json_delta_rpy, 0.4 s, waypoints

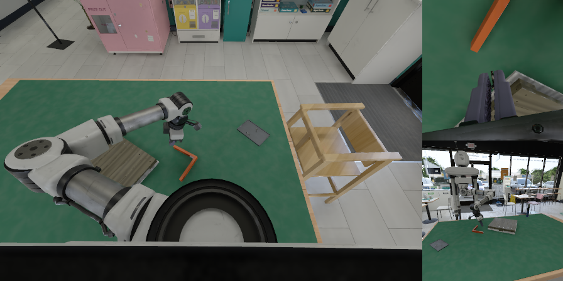R 619 177 93, -9 32 -95, -97 -26 0, 6. Base. Camera 239 0 706, 53 0 -85, 1 -100 0

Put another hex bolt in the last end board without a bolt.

{"arm": {"position": {"x": -19.4, "y": 90.0, "z": 0.0}, "rotation": {"roll": 13.8, "pitch": 3.8, "yaw": 22.4}, "grip": 0.00}, "base": {"forward": -0.1, "left": 0.0, "turn_left": 0.0}}
